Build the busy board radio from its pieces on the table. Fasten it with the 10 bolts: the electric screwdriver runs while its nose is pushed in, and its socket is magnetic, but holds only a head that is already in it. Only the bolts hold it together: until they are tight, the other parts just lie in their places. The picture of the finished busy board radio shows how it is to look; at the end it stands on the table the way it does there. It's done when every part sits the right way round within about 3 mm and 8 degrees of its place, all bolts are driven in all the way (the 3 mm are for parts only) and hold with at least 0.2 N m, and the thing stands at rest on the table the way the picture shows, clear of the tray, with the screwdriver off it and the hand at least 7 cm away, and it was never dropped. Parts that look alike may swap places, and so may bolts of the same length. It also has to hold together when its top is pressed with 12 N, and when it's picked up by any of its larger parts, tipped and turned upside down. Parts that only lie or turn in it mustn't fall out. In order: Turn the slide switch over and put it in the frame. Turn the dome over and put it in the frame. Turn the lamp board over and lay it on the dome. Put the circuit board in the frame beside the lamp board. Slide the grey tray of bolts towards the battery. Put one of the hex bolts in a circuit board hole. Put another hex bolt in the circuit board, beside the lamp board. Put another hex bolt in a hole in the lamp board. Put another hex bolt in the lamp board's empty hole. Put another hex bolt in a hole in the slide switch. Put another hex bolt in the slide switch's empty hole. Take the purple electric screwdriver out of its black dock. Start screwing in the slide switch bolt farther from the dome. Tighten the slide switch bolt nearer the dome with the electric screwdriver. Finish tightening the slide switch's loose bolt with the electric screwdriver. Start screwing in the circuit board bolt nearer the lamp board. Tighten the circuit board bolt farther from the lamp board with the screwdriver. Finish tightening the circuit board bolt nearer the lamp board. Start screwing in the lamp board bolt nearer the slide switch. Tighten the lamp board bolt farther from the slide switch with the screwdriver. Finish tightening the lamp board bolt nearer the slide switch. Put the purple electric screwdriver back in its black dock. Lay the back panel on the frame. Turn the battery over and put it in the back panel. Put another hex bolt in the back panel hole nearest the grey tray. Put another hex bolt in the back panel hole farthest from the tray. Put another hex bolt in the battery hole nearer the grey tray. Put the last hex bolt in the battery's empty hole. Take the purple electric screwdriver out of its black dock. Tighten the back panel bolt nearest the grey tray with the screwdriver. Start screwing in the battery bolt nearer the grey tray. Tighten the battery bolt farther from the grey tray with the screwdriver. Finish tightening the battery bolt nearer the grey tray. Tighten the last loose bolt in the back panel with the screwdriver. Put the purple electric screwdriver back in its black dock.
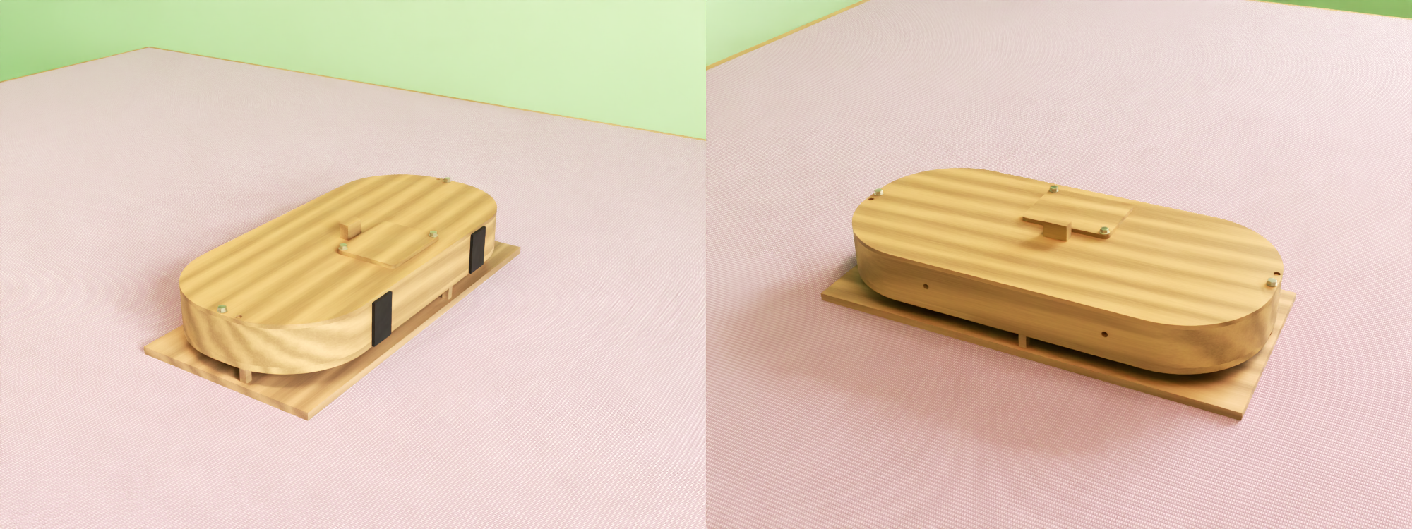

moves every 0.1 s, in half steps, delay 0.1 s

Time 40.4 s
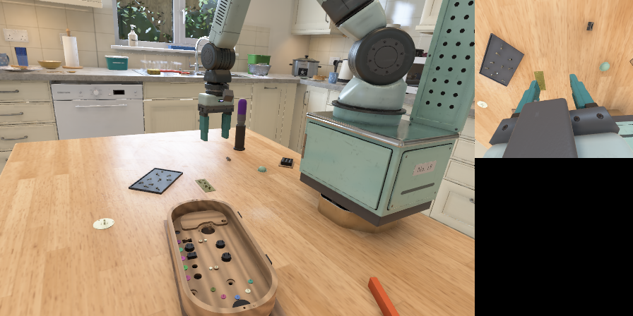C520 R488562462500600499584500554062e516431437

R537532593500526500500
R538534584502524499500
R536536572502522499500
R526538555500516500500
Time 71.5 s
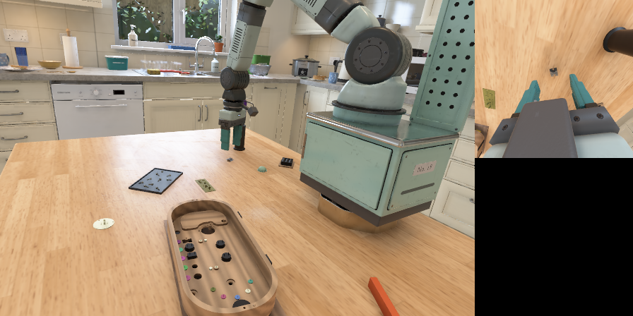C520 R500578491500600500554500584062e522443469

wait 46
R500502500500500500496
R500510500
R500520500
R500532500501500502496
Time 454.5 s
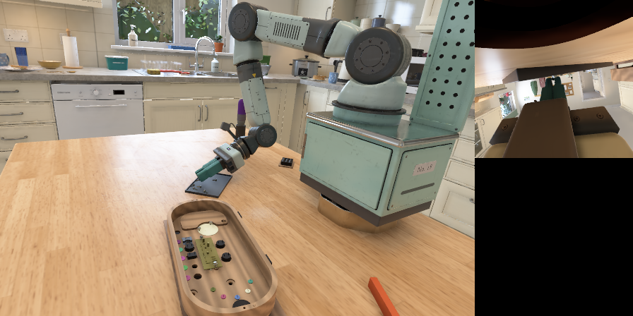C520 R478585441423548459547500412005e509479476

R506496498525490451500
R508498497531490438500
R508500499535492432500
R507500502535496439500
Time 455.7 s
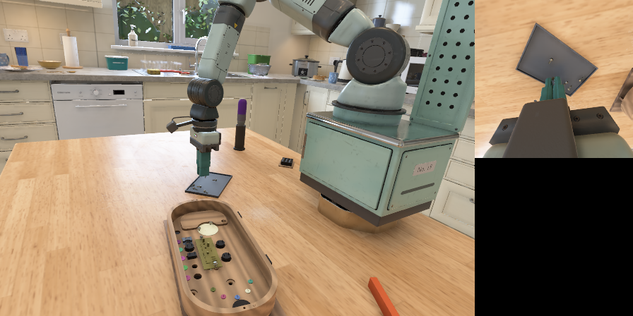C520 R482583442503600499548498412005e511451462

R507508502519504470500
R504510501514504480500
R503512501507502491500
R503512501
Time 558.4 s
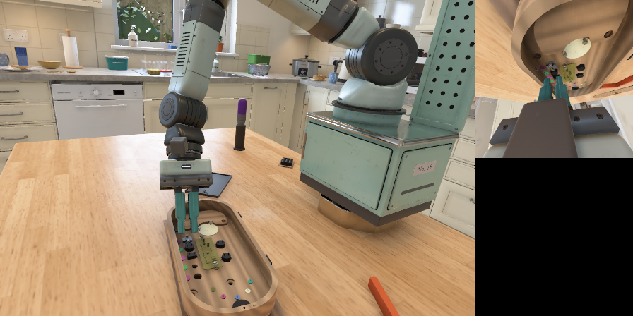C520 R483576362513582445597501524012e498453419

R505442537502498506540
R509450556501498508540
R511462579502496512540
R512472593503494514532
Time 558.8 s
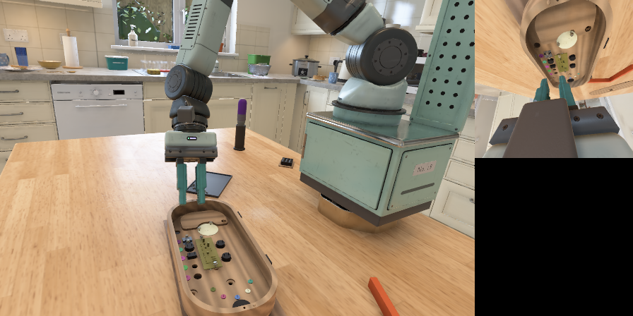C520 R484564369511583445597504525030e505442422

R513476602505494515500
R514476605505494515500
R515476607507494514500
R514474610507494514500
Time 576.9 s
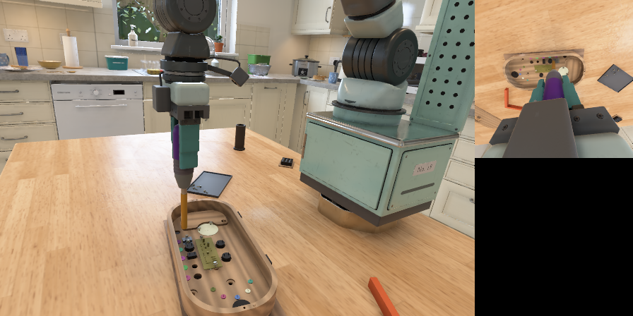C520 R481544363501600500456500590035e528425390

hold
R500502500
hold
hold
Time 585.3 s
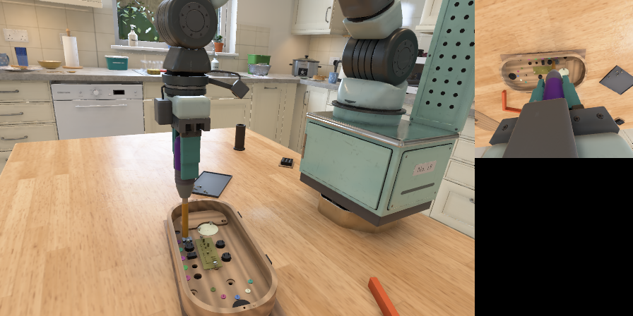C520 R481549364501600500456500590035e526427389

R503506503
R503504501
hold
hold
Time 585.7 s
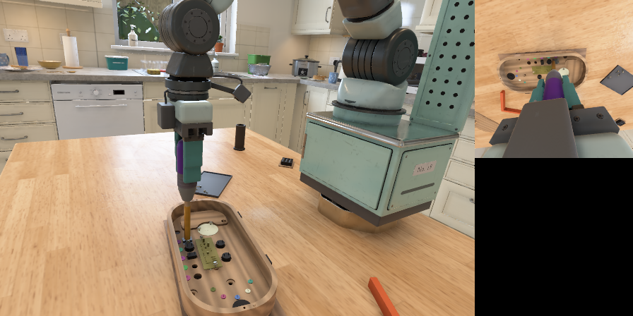C520 R482550364501600500456500590035e526427389

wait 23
R501500502
hold
hold
R502500499
R502502499
R500506500
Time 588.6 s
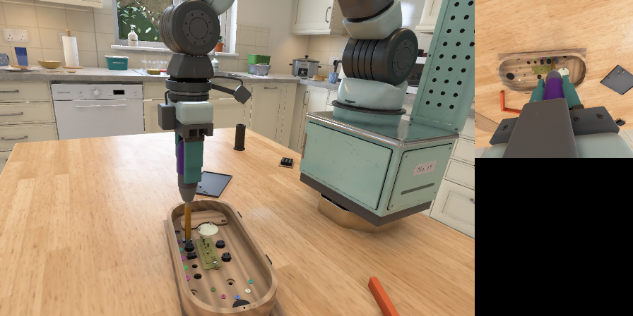C520 R482550364501600500456500590035e526427389

R500506500
R500506500
hold
R500502500500498500500
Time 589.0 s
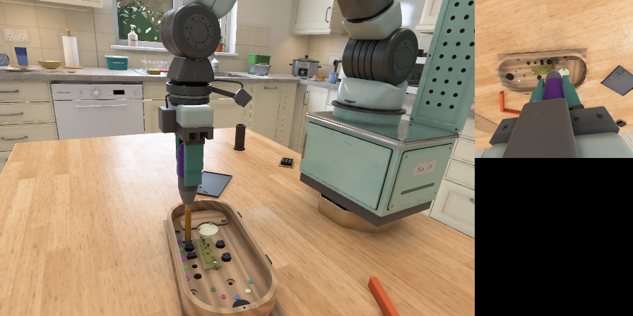C520 R482552364500600500456500590035e525428388

R500502500500486500500
R500500500500470500500
R500500500500464500500
R500500500500464500500
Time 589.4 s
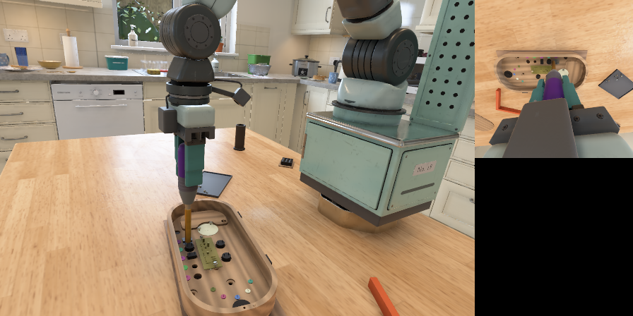C520 R482552364500600500444500583035e525428389

R500500500499464498500
R500500500499464498500
R502500499500464500500
R503500501500464500500
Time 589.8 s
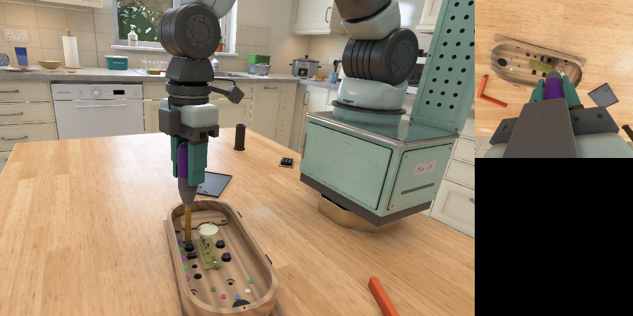C520 R482552364501600500427500569035e523428391

R501500502500464500500
R498500501499466498500
R500500500499466498500
R500500500500466500500
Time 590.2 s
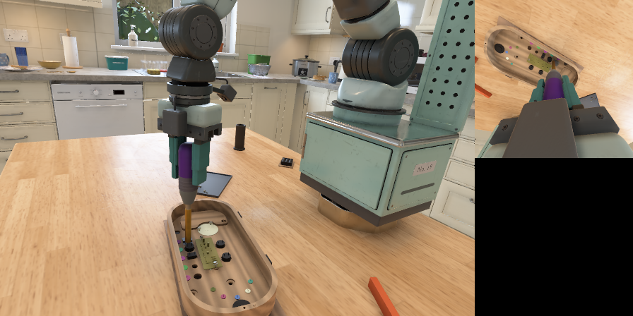C520 R482552364500600500412500548035e522428394

R502500499500462500500
R502500499500460500500
R500500500499460498500
R500500500499464498500
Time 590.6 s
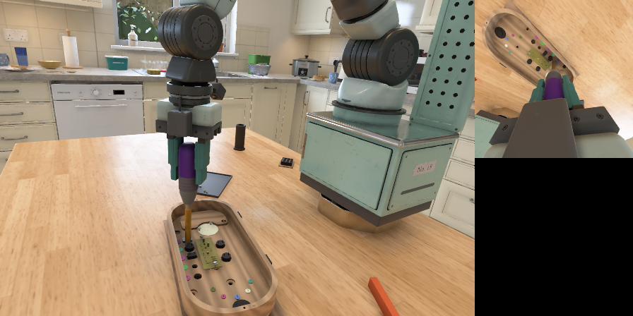C520 R482552364500600500403500523035e521428396

R500502500499476498500
hold
R502500499500498500500
hold
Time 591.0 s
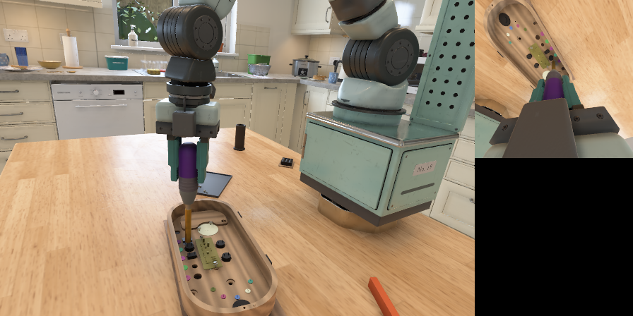C520 R482552364500600500400500505035e520429397

hold
hold
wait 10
R500504500
R500506500
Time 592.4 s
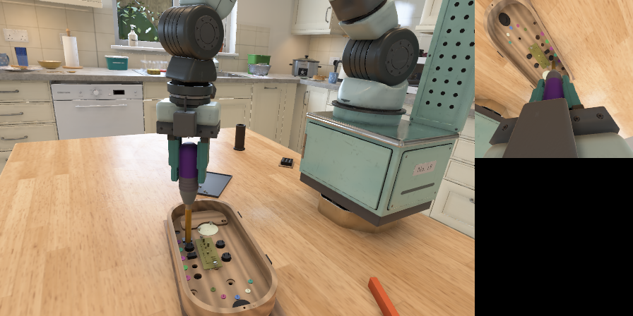C520 R482552364500600500400500505035e520429397

R500508500
R500510500
hold
hold
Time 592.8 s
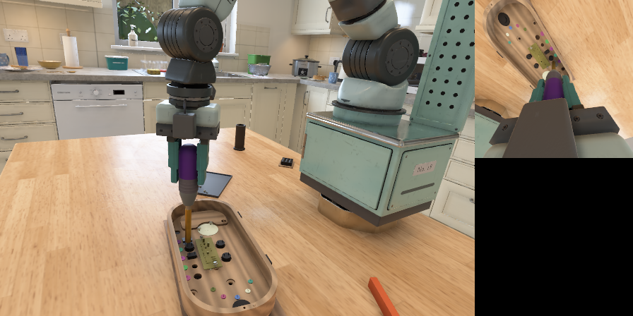C520 R482552364500600501400500505035e520429397

hold
hold
hold
hold
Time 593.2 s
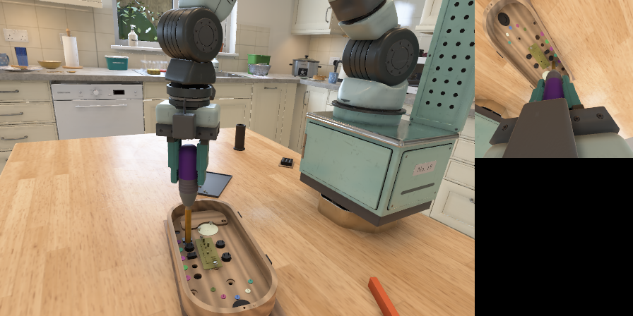C520 R482552364500600500400500505035e520429397

hold
hold
R502504499
R502500499
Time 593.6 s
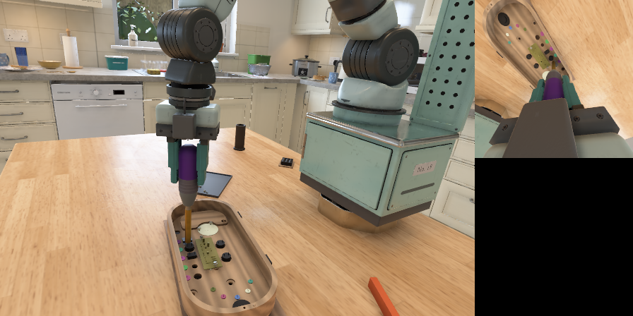C520 R482552364500600501400500505035e520429397

R502498499
hold
R501500502
hold
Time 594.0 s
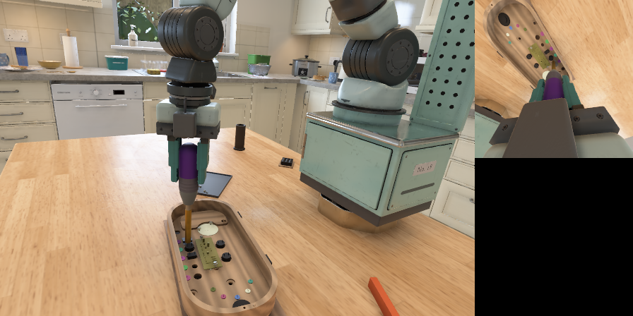C520 R482552364500600500400500505035e520429397

hold
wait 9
R502500499
hold
hold
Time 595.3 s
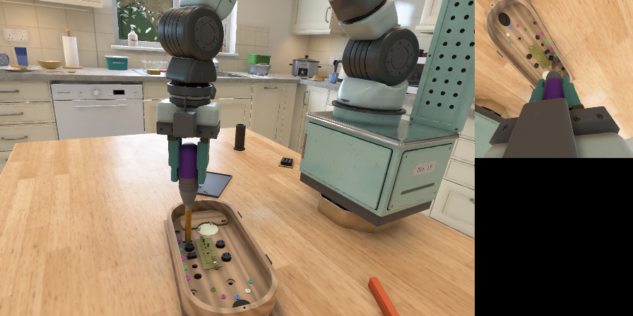C520 R482552364500600500400500505035e520429397

hold
R500500500
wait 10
R500500500501500497500
R498502501501500496500
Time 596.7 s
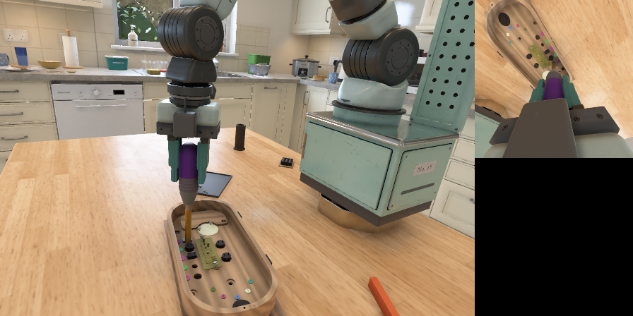C520 R482552364500600500400500505035e520429397

R494502500500500494500
R490502501500500489500
R483504500500500483500
R477504502499500479500
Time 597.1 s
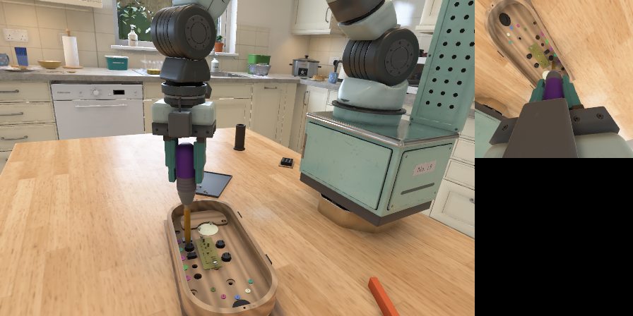C520 R481552364504600500400504505035e518430399

R473504501497500473500
R469506503498500471500
R468506501498500471500
R468506501499500473500
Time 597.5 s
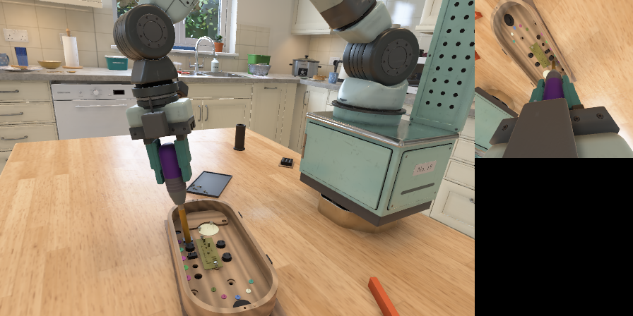C520 R476553365522598500403522505035e509439402

R468506501497500473500
R473504501498500475500
R479504501498502482500
R485508501499500490500
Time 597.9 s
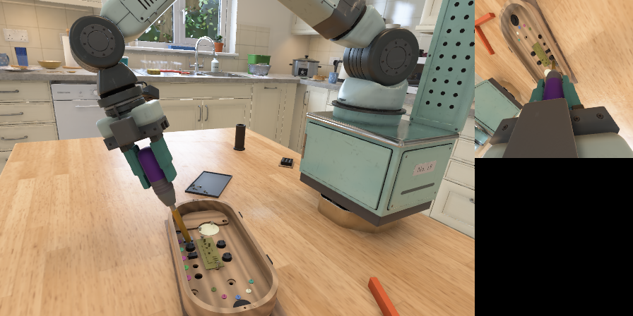C520 R470554365541591499409541504035e500452404

R492506501500500494500
R496502499
R496496499
R494488500
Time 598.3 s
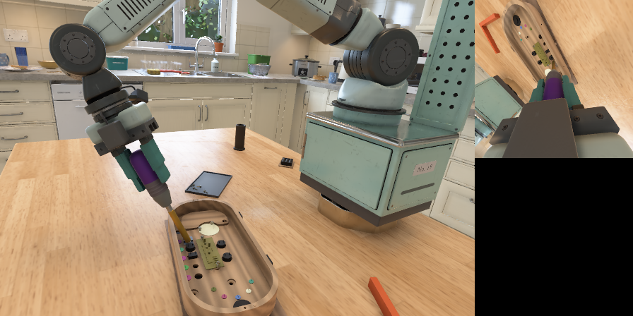C520 R468555365546589498411546504035e497458403

R494486500
hold
R500496500
hold
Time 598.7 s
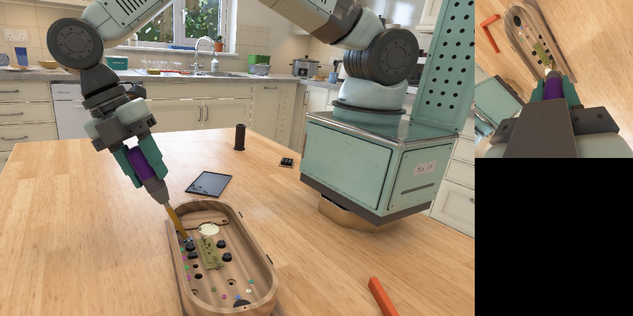C520 R467553365546589498411546504035e497457403

hold
hold
hold
hold
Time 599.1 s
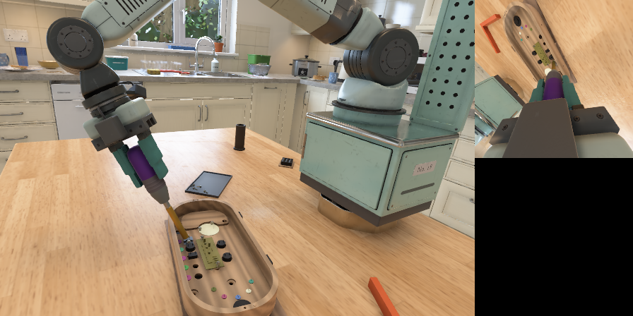C520 R467553365546589498411546504035e497457403

hold
hold
hold
hold
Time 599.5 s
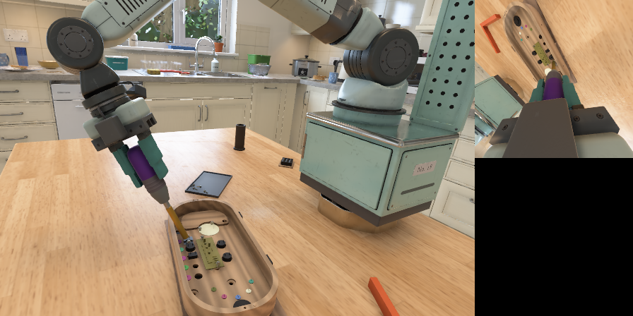C520 R467553365546589498411546504035e497457403

hold
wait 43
R500496500
R500492500
R503488501499500504500
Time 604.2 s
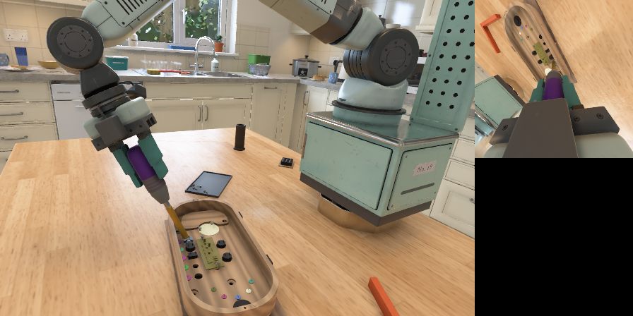C520 R467553365546589498411546504035e498457403

R511486500501498510500
R520482501502498518500
R532478501504498528500
R539478503503498537500
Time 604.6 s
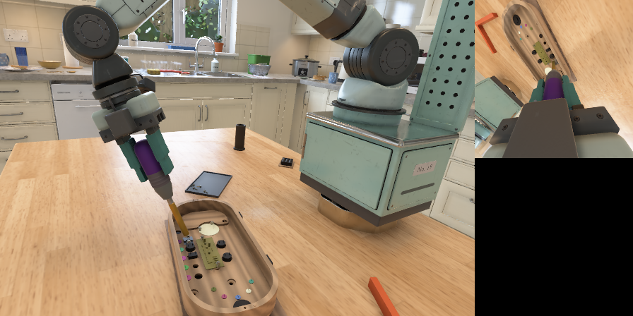C520 R470550365537593499407537504035e501450404

R543482502501500540500
R541486502501500540500
R533490503501502532500
R524494502499502522500
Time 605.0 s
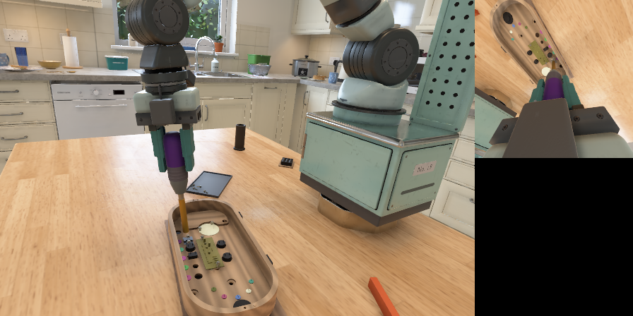C520 R478547366509600501400509504035e515432402

R513498502498502513500
R504500501500500506500
hold
R500498500
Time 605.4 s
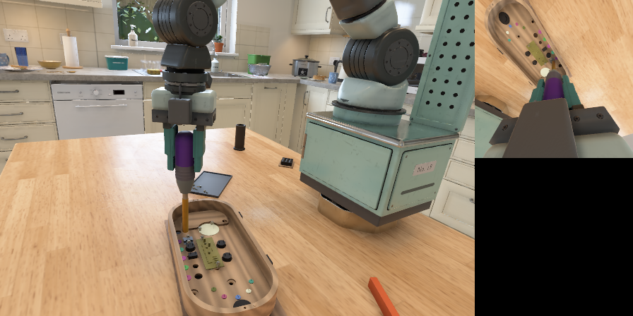C520 R481547366500600500400500505035e521427400

hold
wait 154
R500498500500504500500
R500500500500512500500
R500500500500526500500
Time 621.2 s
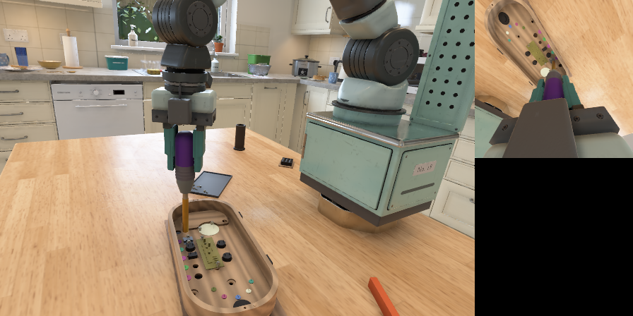C520 R481547366501600501400501507035e521427400

R501500502500542500500
R499498503501552502500
R497498503501558502500
R496498501500560500500
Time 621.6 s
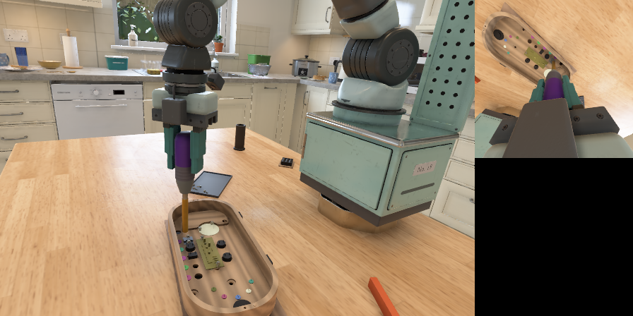C520 R480548367500600501407500537035e522427398

R496498501500562500500
R496498501500560500500
R497498503500556500500
R499498503500544500500
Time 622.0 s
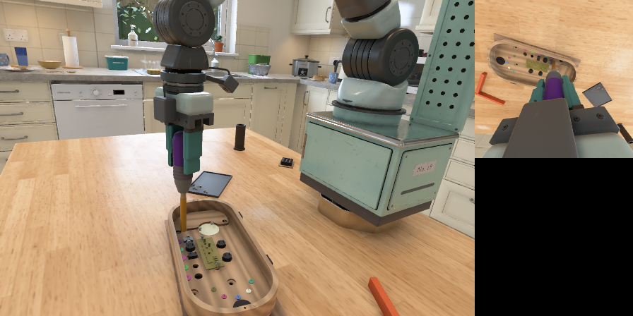C520 R480548367500600501431500573035e524426394

R500498500500532500500
R500498500500518500500
hold
hold
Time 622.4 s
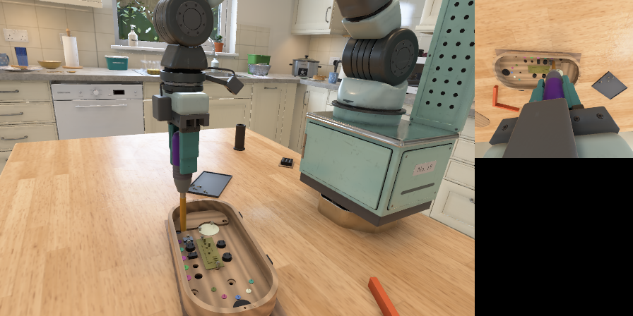C520 R479548367501600500447500585035e525426392

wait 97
R502498499501500502500
R505500496501500504500
R507500495504500505500
R508502497506500506500
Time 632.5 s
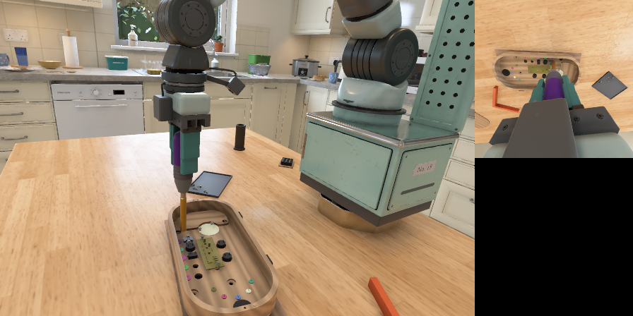C520 R480548367499600501447499585035e526426392

R509500497506500506500
R509500495505500507500
R509500495504500505500
R509502495504500505500
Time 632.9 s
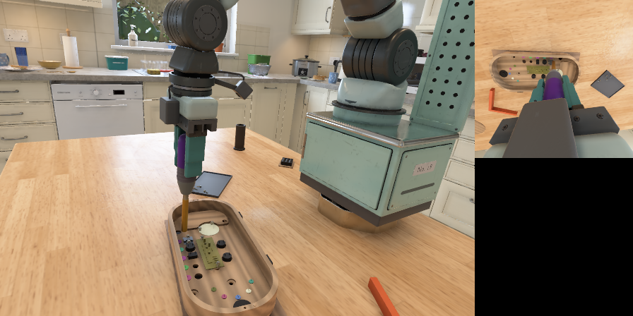C520 R482548366495600505447493585035e529426388

R509502497506500504500
R509500495506500506500
R509500495505500507500
R509500495504500505500
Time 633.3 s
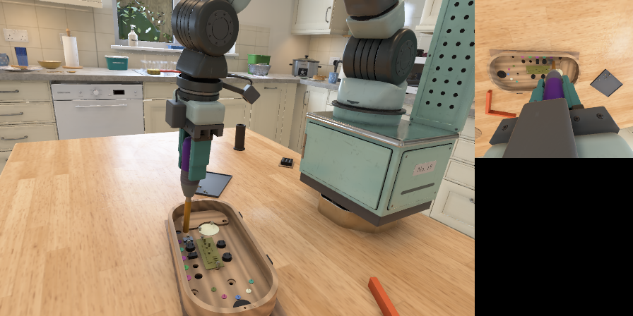C520 R483549365491599509448488584035e532426384

R509502497504500505500
R509502495504500505500
R509502495504500505500
R507502495504500505500
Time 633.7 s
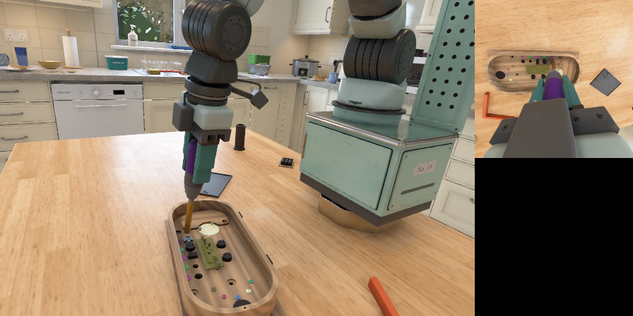C520 R485549364487599511448484584035e535425381

R506506498504500505500
R506508498503500503500
R504504499503500501500
R502500499
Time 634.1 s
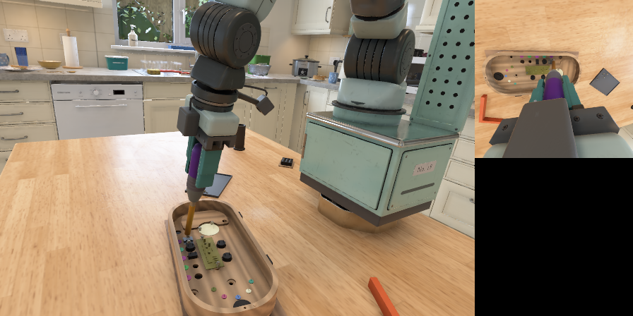C520 R487551363485598514449480584035e537426377

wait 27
R500500500
hold
R500502500
R500504500
